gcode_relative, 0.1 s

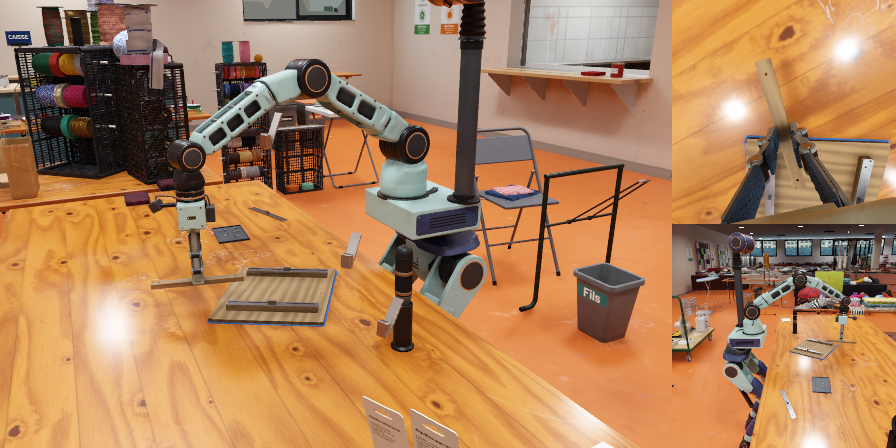R 647 104 84, 0 0 -100, -22 -98 0, 20. Base. Camera 881 1400 620, -39 -86 -31, -91 42 -2

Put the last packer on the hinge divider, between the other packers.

G91 G1 X-5.1 Y0.4 Z-0.9 A0.0 B0.0 C4.4 S0.0
